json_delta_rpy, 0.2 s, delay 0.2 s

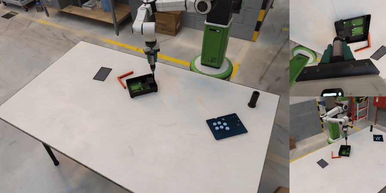R 650 -217 995, 1 0 -100, 69 -72 0, 33. Base. Camera 1652 381 1897, -57 -39 -73, -49 87 -9

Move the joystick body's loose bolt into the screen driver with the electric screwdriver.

{"arm": {"position": {"x": -0.1, "y": -0.3, "z": -0.8}, "rotation": {"roll": 0.0, "pitch": 0.1, "yaw": 9.5}, "grip": 0.00}}
